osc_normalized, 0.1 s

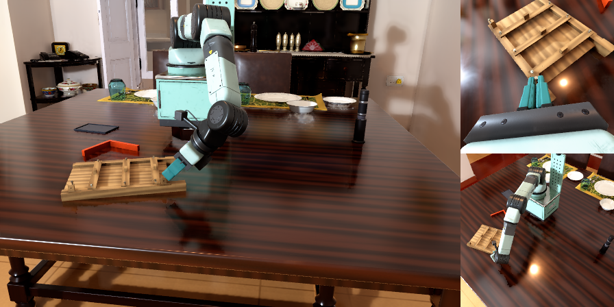R 540 45 53, -15 -69 -71, -99 16 5, 6. Camera 1436 313 429, -94 -12 -33, -13 99 1

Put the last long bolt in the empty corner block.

[0.000, 0.000, -0.005, 0.000, 0.000, 0.000, 0.99]
